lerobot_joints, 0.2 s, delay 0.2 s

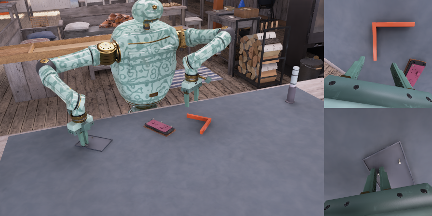R joints 83 90 -86 108 -121 87 148, 409 -493 778, 0 0 -100, -44 90 0, 10. L joints 118 20 -107 103 -107 90 73, 485 53 864, -1 0 -100, 34 -94 0, 68. Torso joints 204. Base. Camera 1531 -666 1503, -78 41 -47, 49 87 -5
{"right_j1.pos": 82.5, "right_j2.pos": 90.2, "right_j3.pos": -85.6, "right_j4.pos": 108.2, "right_j5.pos": -121.1, "right_j6.pos": 87.1, "right_j7.pos": 147.7, "right_grip.pos": 9, "left_j1.pos": 117.6, "left_j2.pos": 20.1, "left_j3.pos": -107.0, "left_j4.pos": 102.9, "left_j5.pos": -106.8, "left_j6.pos": 89.7, "left_j7.pos": 73.2, "left_grip.pos": 62, "t1.pos": 204.1, "forward.pos": 0.0, "left.pos": 0.0, "turn_left.pos": 0.0}

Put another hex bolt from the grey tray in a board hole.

{"right_j1.pos": 82.2, "right_j2.pos": 90.0, "right_j3.pos": -85.7, "right_j4.pos": 107.9, "right_j5.pos": -121.0, "right_j6.pos": 86.5, "right_j7.pos": 147.9, "right_grip.pos": 9, "left_j1.pos": 117.6, "left_j2.pos": 20.1, "left_j3.pos": -107.0, "left_j4.pos": 102.9, "left_j5.pos": -106.8, "left_j6.pos": 89.7, "left_j7.pos": 73.3, "left_grip.pos": 62, "t1.pos": 204.1, "forward.pos": 0.0, "left.pos": 0.1, "turn_left.pos": 0.0}
